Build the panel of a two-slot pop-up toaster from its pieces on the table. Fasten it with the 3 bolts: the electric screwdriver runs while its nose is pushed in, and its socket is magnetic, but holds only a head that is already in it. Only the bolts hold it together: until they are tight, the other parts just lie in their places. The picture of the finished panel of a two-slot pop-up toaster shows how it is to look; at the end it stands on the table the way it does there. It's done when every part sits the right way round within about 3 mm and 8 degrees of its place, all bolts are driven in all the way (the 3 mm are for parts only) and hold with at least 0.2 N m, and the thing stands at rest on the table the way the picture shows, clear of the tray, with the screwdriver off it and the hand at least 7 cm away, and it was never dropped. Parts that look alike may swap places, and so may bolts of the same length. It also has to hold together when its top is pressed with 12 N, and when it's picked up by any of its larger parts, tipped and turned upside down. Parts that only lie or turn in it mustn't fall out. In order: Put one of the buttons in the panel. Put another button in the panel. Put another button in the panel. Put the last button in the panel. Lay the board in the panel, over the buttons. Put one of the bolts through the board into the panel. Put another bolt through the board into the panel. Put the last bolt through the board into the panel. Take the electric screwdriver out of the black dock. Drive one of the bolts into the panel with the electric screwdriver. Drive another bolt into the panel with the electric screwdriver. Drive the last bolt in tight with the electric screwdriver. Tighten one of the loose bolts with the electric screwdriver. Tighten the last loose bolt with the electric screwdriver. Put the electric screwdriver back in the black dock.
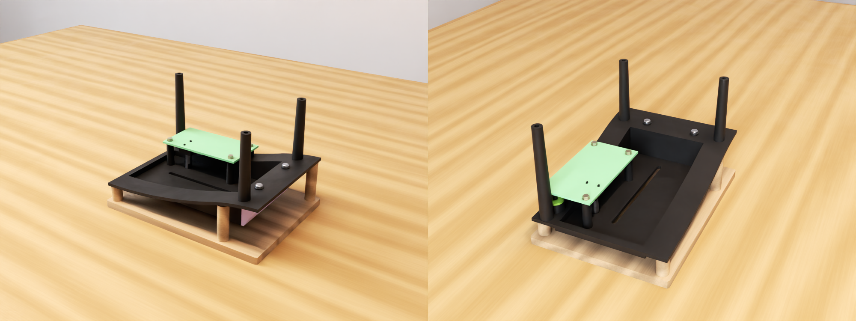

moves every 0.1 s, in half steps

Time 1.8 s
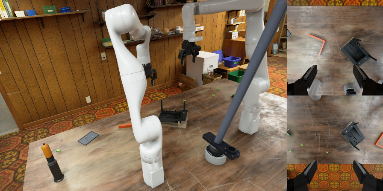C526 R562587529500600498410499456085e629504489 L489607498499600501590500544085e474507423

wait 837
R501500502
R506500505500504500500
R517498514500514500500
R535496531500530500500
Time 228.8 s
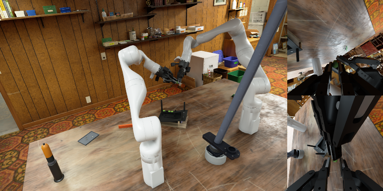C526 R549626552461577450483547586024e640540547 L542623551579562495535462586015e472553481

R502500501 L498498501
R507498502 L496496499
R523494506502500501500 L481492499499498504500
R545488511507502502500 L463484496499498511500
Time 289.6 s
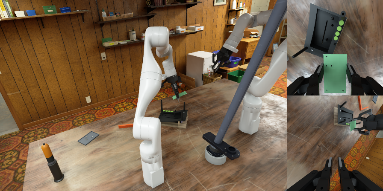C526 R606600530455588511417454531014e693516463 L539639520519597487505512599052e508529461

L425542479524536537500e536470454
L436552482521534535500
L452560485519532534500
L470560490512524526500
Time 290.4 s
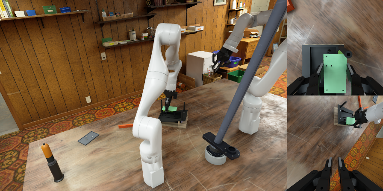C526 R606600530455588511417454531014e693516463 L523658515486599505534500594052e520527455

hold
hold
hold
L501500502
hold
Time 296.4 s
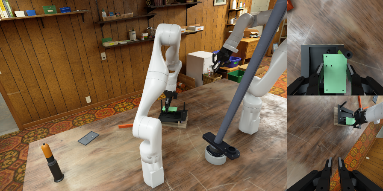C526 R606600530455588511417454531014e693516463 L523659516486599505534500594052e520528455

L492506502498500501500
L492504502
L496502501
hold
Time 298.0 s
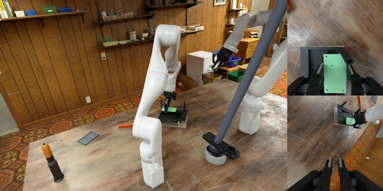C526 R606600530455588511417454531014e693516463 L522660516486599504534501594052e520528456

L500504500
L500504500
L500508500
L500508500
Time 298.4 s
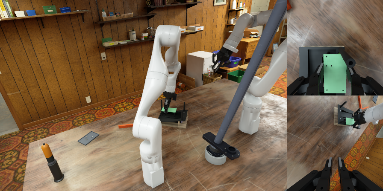C526 R606600530455588511417454531014e693516463 L522662516486599504534501594052e520529457

L500510500
L500508500
L500508500
L500506500
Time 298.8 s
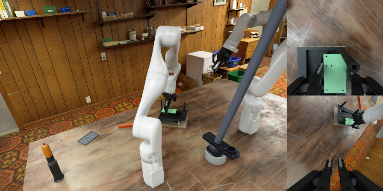C526 R606600530455588511417454531014e693516463 L522663516486599504534501594052e520530458

hold
hold
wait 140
L500500500500500500514
hold
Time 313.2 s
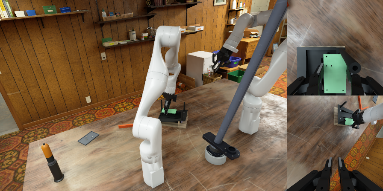C526 R606600530455588511417454531014e693516463 L522664516486599504534501594058e520530458

hold
hold
hold
L502494499
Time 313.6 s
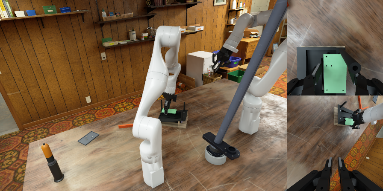C526 R606600530455588511417454531014e693516463 L522664516486599504534501594066e520530458

L502484499
L503466497e502484479
L500452487
L492448467499496498500
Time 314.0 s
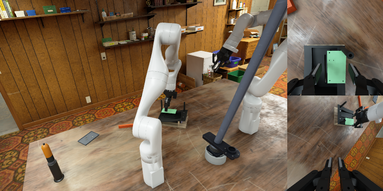C526 R606600530455588511417454531014e693516463 L522656514486599505534500594066e520527454

L476452449499494498500
L460462437499492498500
L444470433499492498500
L428478436499492498500
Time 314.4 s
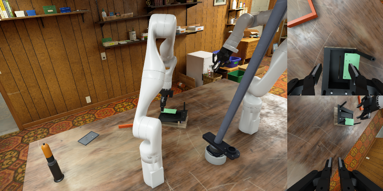C526 R606600530455588511417454531014e693516463 L512648501487599504528500596066e513517443

L418482443501492498500
L413488447499490496500
L412492449499490496460e457478467
L409496454499492498460
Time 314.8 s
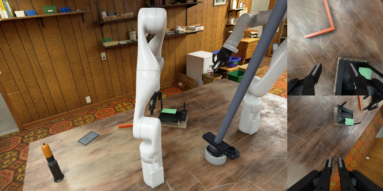C526 R606600530455588511417454531014e693516463 L494646490490599503522499598064e502510434

L406498457499492498460
L402498459499490498460
L402500461499490498477
L403502462499492498500
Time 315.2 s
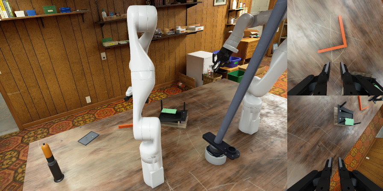C526 R606600530455588511417454531014e693516463 L473646481491600503516499599016e493508429

L404504464499492498500
L402504467499492498500e461500497
L402504467499492498500
L401506469499490498500
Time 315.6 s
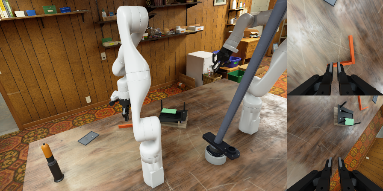C526 R606600530455588511417454531014e693516463 L453647474493600502510499599009e484507428

L400508474499490498500
L400510474499492496500
L400510472499492496500e448514516
L399512476499490498500
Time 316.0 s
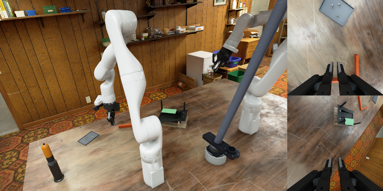C526 R606600530455588511417454531014e693516463 L431649469495600501503499600009e472510431

L399514478499490498500
L400516480499492498500
L401518484499492498500
L402522488499492498500
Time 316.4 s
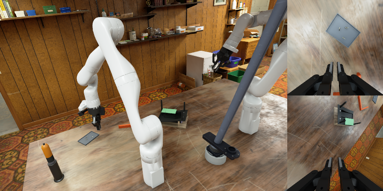C526 R606600530455588511417454531014e693516463 L410652465497600500497500600009e459515434

L402526492499490498500
L404530502499490498500e433544527
L411536510499492498500
L420540520500492500500
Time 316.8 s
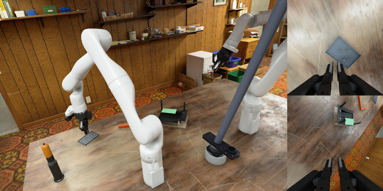C526 R606600530455588511417454531014e693516463 L391659466499600499491500600009e444524440

L434538524500492500500
L461524522
L478512511
L493504504502500499500
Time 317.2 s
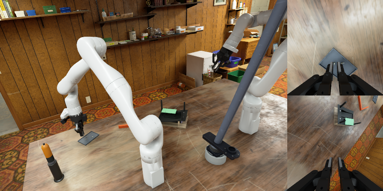C526 R606600530455588511417454531014e693516463 L383664469499600499488501599009e436532444

hold
hold
hold
hold
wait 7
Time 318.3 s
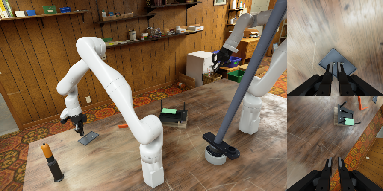C526 R606600530455588511417454531014e693516463 L383664469500600500488500599009e436532443

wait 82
L500500500500496500500
L500500500500492500500
L502498499500478500500e513500515
L502496499500458500500
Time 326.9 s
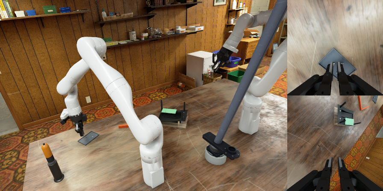C526 R606600530455588511417454531014e693516463 L383664469500600500480500598009e437532445

L504496501500444500500
L504496499498438501500e523504527
L506496500500436500500
L506496500500436500500e523506527
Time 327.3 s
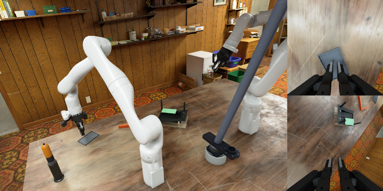C526 R606600530455589511417454531014e693516463 L384663469500600500440500580009e441533449

L506498498500436500500
L507500502500438500500
L504500499500438500500
L506498500500436500500
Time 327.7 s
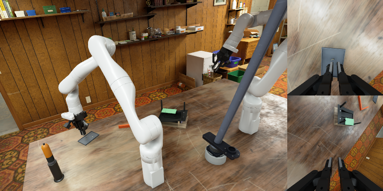C526 R606600530455589511417454531014e693516463 L386662469500600500410500544009e445534454

L508500498500436500500e523510527
L509500502500436500500
L506500500498438501500
L504498501500438500500
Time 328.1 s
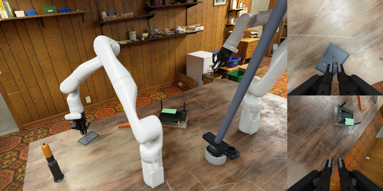C526 R606600530455589511417454531014e693516463 L387662469500600499400500498009e449536459

L506502500500440500500
L506502498500440500500
L509502502500440500500
L506500498500438500500e520514523
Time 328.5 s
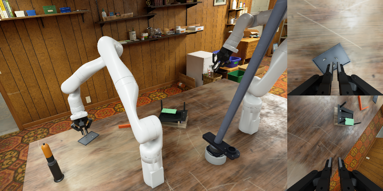C526 R606600530455589511417454531014e693516463 L389662469501600500411500455009e452538463

L506500500500440500500
L506502498498440501500
L506504500500440500500
L506504500500440500500
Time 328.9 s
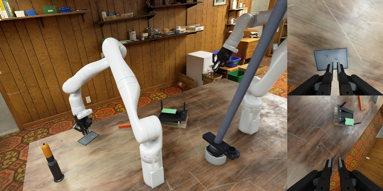C526 R606600530455589511417454531014e693516463 L391663470501600500440501420009e456541467

L504502499500440500500e515520523
L504504501500440500500
L504504501500440500500
L502504499500446500500
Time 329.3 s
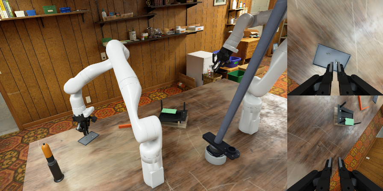C526 R606600530455589511417454531014e693516463 L391663470501600500480501402009e459545471

L502504499500464500500
L502502499500482500500
L499500498500492500500
hold
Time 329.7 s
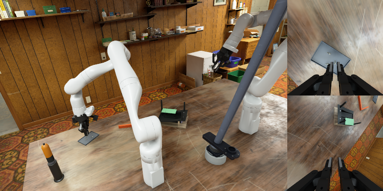C526 R606600530455589511417454531014e693516463 L392664470501600501499501400009e460546473

hold
hold
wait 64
L500504500
L500510500
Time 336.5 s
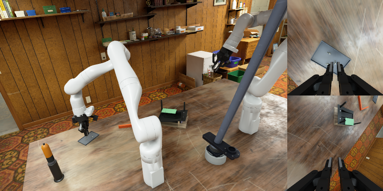C526 R606600530455588511417454531014e693516463 L391664470501600501499501400009e460546473

L500520500
L500530500
L500532500
L500526500
